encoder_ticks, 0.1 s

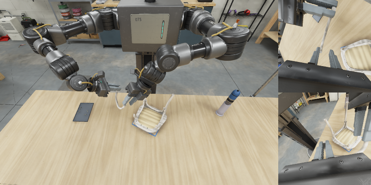R joints 91 48 -101 103 -49 48 -137, 433 -164 225, -43 72 -55, 88 48 -6, 8. L joints 96 9 -100 96 -46 -1 -154, 528 -98 218, 12 -56 -82, -42 72 -55, 31. Torso joints 724. Base. Camera 910 -15 713, -67 -5 -74, -5 100 -2
3081,2589,902,3224,1493,2591,484,8,3146,2149,912,3137,1524,2041,292,31,724,0,0,2048

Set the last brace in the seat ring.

3082,2587,901,3223,1496,2596,469,0,3130,2121,904,3083,1535,2083,250,31,724,0,0,2048
